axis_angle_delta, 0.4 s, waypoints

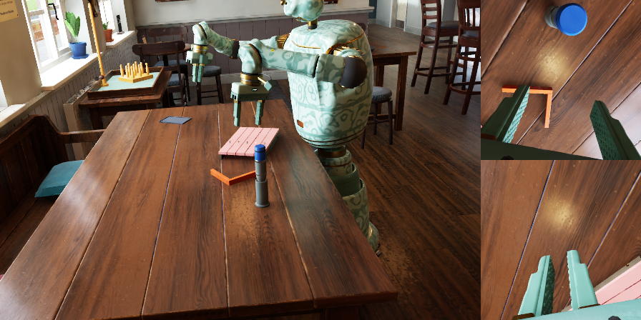R 513 -321 270, 21 0 -98, -92 -34 -20, 16. L 511 355 262, 15 0 -99, 98 15 15, 65. Base. Camera 927 1586 683, -27 -88 -39, -94 32 -6

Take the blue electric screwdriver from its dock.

right position: 0.0 0.0 0.0
left position: -0.6 7.5 -1.9; rotation: 0.07 0.91 -0.41 9.4; gripper: 6.6
